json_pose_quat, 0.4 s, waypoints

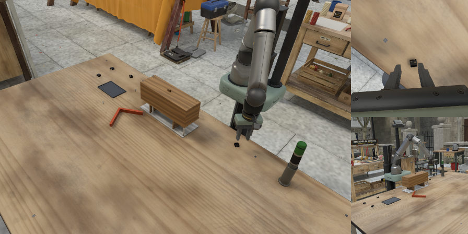R 429 268 830, 0 0 -100, 77 -64 0, 35. Base. Camera 1250 598 1620, -57 -51 -65, -70 71 6
{"arm": {"position": [0.429, 0.268, 0.830], "rotation": [0.000, 0.906, 0.423, -0.001], "gripper": 0.035}, "base": [0.000, 0.000, 0.000]}

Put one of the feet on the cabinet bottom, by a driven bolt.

{"arm": {"position": [0.426, 0.250, 0.804], "rotation": [0.000, 0.893, 0.450, -0.002]}}
